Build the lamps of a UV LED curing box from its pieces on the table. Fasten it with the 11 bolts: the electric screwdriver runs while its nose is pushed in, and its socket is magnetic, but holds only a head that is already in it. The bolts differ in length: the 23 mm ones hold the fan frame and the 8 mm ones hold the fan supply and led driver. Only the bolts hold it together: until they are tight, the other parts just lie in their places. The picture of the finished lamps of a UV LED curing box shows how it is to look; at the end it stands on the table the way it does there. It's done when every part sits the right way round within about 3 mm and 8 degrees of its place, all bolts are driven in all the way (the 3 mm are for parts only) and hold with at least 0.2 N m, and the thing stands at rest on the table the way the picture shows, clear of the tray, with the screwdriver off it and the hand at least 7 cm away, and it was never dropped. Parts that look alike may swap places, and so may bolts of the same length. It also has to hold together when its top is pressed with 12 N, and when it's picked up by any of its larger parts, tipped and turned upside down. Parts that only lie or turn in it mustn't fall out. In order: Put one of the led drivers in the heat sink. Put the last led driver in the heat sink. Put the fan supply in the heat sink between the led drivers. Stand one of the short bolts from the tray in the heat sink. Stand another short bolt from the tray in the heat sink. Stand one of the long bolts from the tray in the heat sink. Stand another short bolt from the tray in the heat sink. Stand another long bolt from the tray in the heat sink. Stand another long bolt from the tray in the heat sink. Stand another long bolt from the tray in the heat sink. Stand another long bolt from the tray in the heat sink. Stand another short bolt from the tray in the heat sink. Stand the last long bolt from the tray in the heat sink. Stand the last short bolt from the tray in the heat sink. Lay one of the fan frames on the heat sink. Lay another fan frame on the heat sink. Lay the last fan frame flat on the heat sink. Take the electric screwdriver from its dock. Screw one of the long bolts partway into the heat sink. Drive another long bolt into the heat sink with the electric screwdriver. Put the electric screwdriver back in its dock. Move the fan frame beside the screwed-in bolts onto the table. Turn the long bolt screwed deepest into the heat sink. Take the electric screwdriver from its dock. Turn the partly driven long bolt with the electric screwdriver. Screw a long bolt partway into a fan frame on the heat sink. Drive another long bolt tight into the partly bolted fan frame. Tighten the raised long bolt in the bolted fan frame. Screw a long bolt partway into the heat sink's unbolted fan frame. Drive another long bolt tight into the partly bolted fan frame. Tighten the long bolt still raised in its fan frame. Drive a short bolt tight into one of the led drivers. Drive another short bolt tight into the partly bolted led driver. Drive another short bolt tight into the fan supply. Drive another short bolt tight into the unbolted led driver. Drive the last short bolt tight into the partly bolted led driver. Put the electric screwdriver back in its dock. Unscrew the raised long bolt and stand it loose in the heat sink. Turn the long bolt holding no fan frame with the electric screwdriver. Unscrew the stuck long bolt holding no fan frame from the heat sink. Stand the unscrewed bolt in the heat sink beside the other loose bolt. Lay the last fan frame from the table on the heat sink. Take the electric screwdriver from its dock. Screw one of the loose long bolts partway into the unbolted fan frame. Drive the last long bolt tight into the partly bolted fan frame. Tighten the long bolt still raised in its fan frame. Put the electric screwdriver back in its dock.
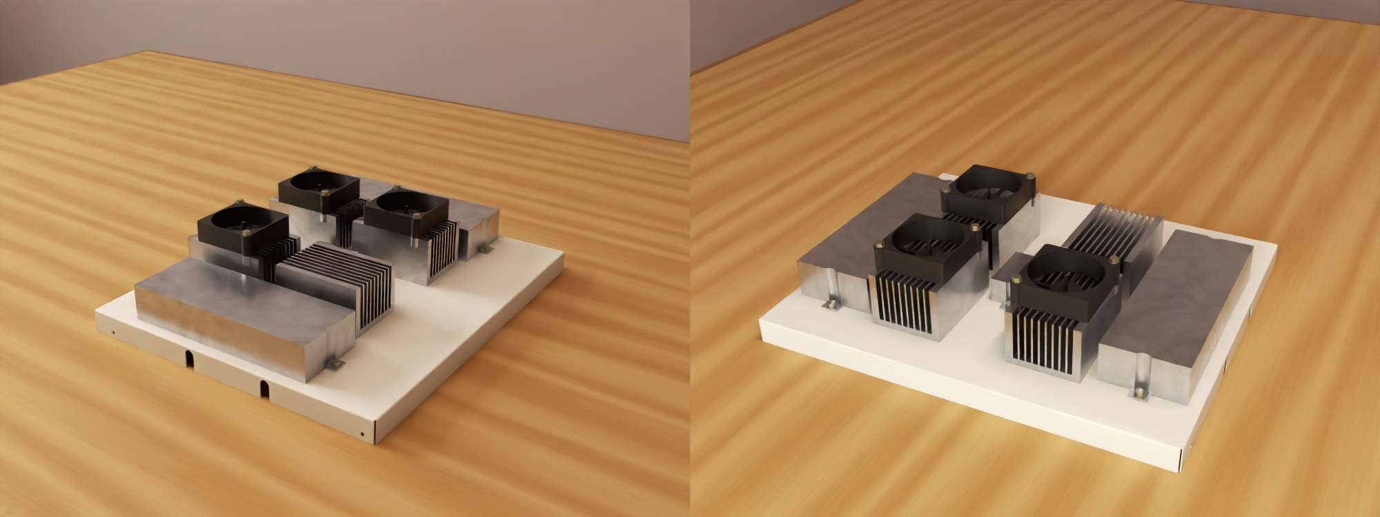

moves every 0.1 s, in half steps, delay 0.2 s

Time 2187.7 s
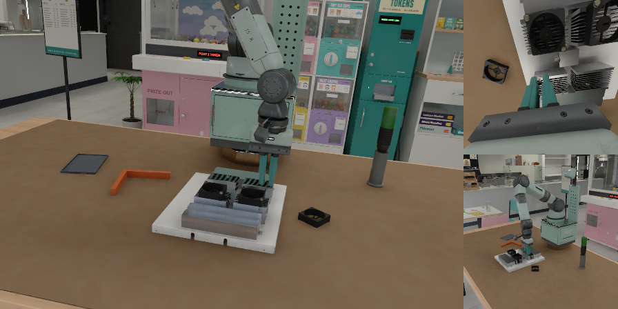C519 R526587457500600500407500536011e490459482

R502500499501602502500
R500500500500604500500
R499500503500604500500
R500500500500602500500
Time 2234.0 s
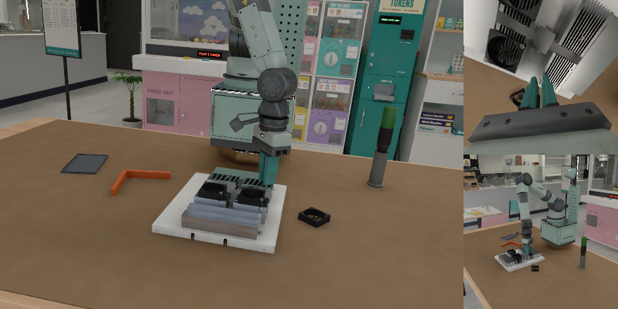C519 R526587457500600500475500597011e498456482

R500500500500604500500
R500500500500604500500
R500500500500602500500
R500500500500602500500
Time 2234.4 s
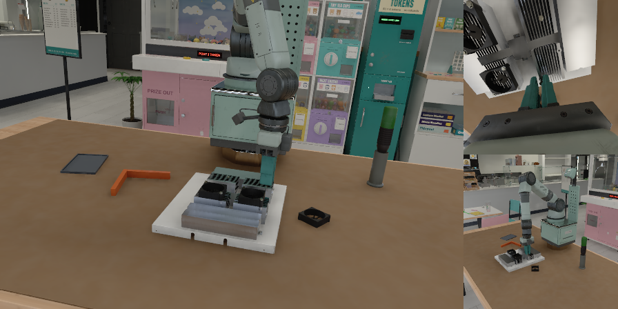C519 R526587457500600500547500588011e507453483

R500500500500602500500
R500500500500604500500
R500500500500602500500
R500500500500602500500
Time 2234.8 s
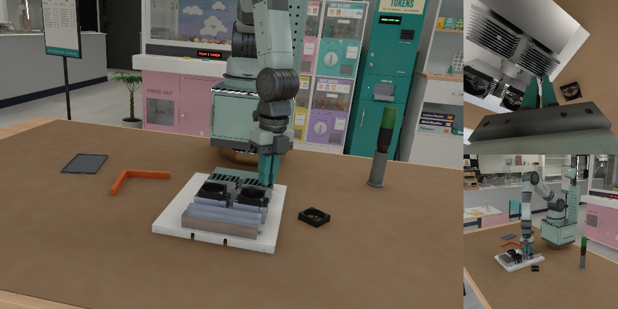C519 R526587456500600500594500534011e514452484

R500500500500602500500
R500500500500602500500
R500500500500604500500
R500500500500604500500
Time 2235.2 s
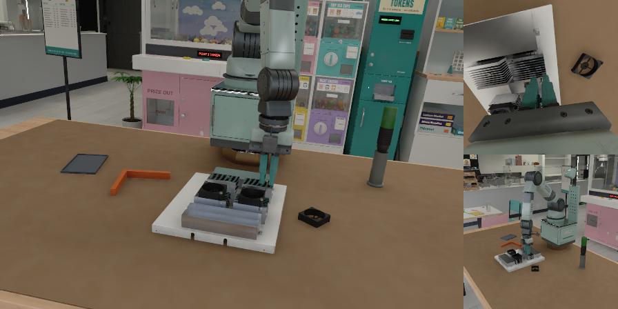C519 R526587457500600500592500462011e520451484

R500500500500600500500
R500500500500602500500
R500500500500602500500e518500502
R500500500500602500500
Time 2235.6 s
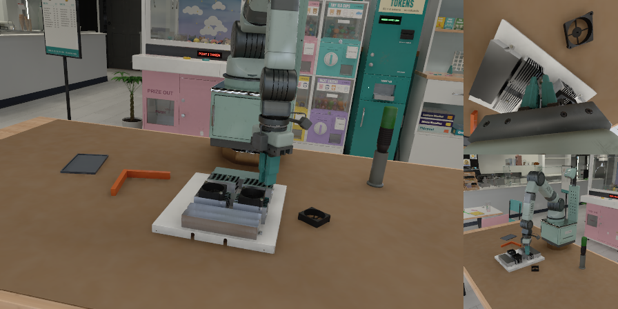C519 R526587457500600500542500409011e526451485

R500498500500602500500
R500498500500602500500
R500500500500602500500
R500502500500598500500
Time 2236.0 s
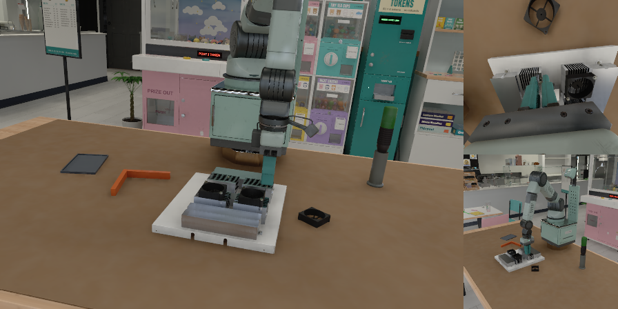C519 R526586456500600500471500404011e531452486

R500500500500584500500
R500500500498572501500
R500500500500564500500
R500500500500550500500
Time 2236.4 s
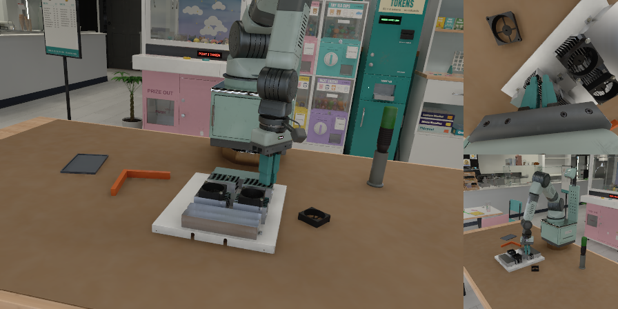C519 R526586456500600500418500442011e537453487

R500500500500526500500
hold
hold
hold
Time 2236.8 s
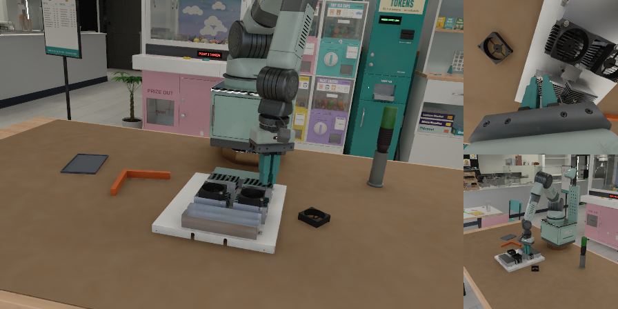C519 R526586456500600500405500468011e540453487

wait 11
R500500500500500500489
hold
hold
hold
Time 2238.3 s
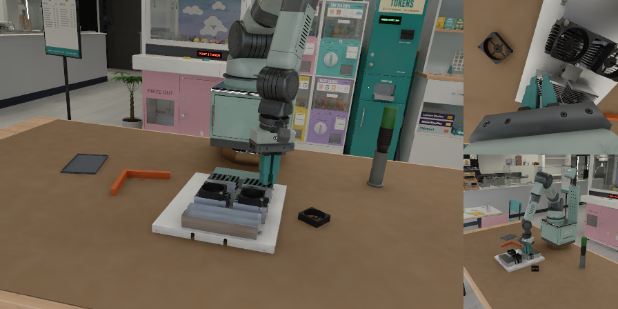C519 R526586456500600500405500468006e540453487

hold
R500500500500492500500
R500500500500478500500
R498500501500460500500
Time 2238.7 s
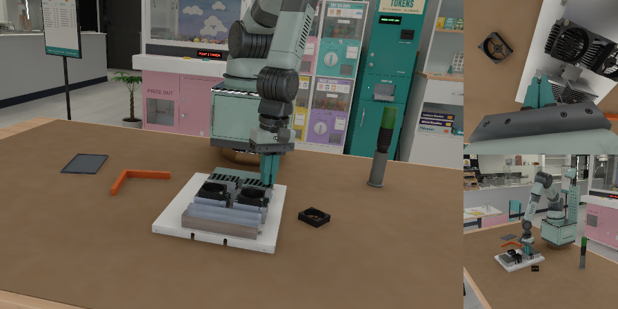C519 R526586456500600500406500466006e539453487

R498500501500442500500
R498500501500426500500
R498500501500410500500
R498500501500400500500
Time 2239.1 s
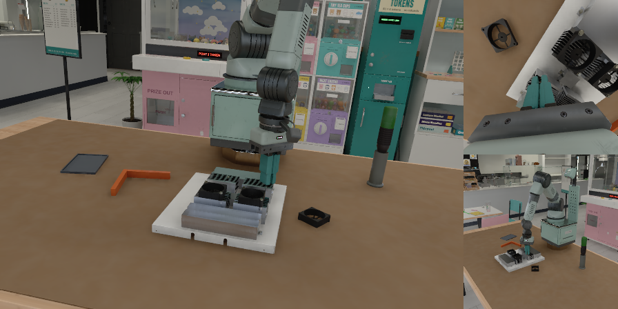C519 R526586457500600500426500433006e535452486

R498500501501396502500
R498500501501398502500
R498500501500398500500
R497500499500398500500
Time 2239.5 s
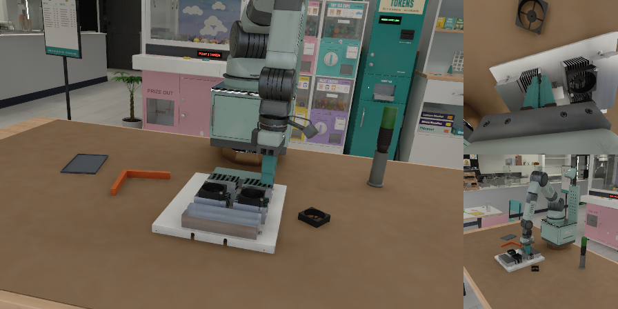C519 R526586457500600500489500401006e529451486

R497500499500396500500
R499500498501396502500
R499500498500398500500
R499500498498398501500
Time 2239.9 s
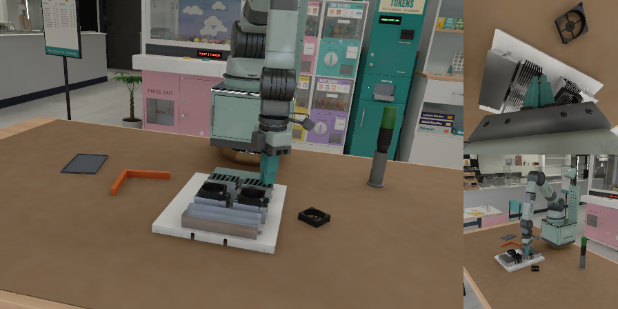C519 R526586457501600500559500419006e523451485

R497500499498398501500
R497500499500398500500e466502496
R497500499500396500500
R497500499500396500500
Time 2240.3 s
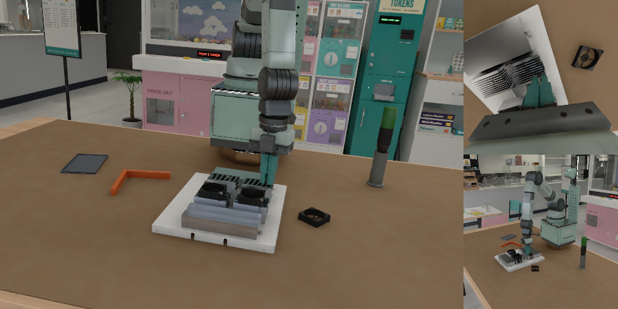C519 R526586457500600500598500479006e517451484

R499500498498398501500
R499500498500398500500
R499500498500396500500
R497500499500398500500
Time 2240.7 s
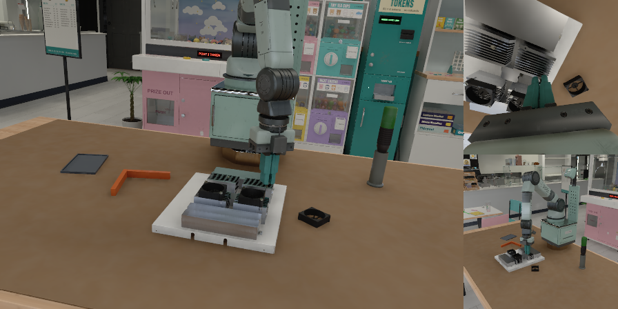C519 R526586457500600500586500551006e511452483

R498500501498398501500e460508498
R498500501498396501500
R498500501500396500500
R498500501501396502500
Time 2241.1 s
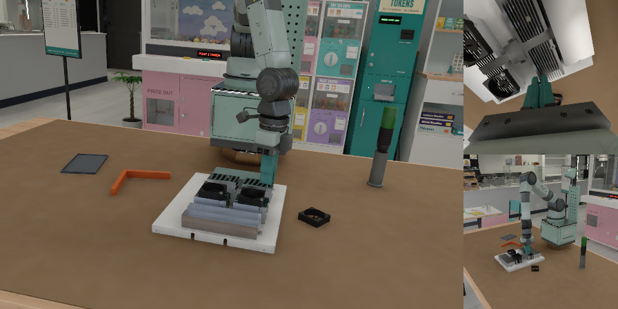C519 R526586457500600500530500595006e503454483

R498500501501396502500
R498500501501398502500
R497500499500400500500
R497500499500398500500
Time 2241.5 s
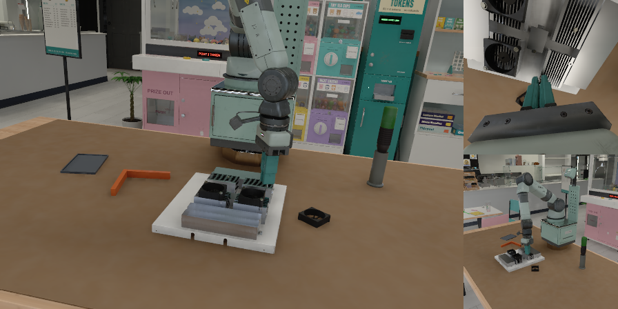C519 R526586457499600500457500590006e494457482

R497500499500398500500
R497500499500398500500
R498500501500396500500
R498500501500404500500
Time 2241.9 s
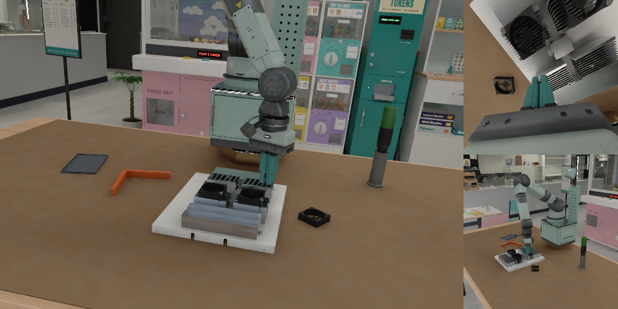C519 R526586456500600500408500539006e487461482

R498500501501420502500
R498500501501432502500
R498500501500436500500
R498500501500454500500
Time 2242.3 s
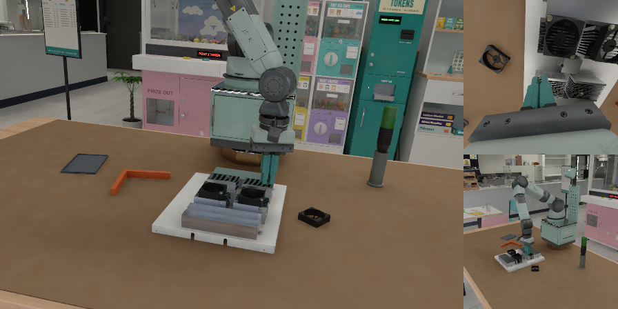C519 R526586456500600500402500479006e482464482

R498500501501480502500
hold
hold
hold
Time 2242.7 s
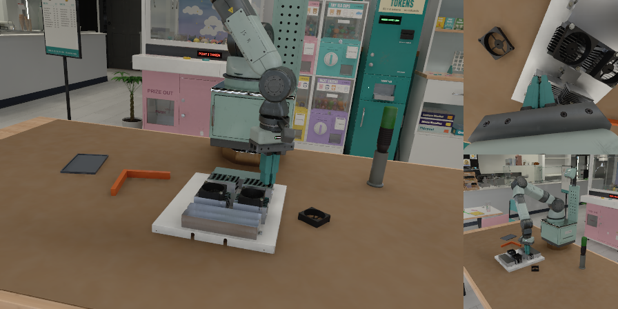C519 R526586456500600500409500458006e481464482

hold
hold
hold
hold
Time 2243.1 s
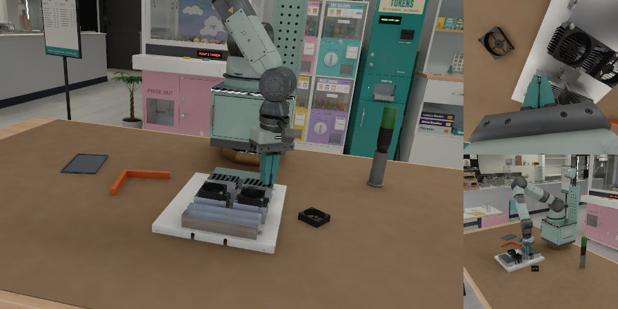C519 R526586456500600500409500458006e481464482

R498500501500502500514
R498500501500502500505
R498500501
hold
